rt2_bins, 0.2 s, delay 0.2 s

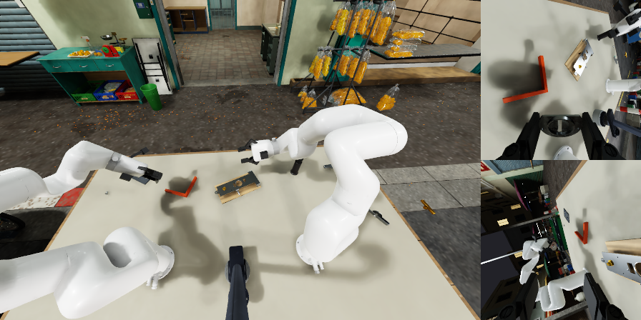R 472 -64 199, -6 98 -20, -25 -21 -95, 63. L 374 357 196, 0 -71 -70, -37 -65 66, 57. Camera -83 -6 805, 65 -5 -76, -8 -100 0

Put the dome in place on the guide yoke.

0 128 128 128 128 128 128 82 138 93 130 108 107 116 110
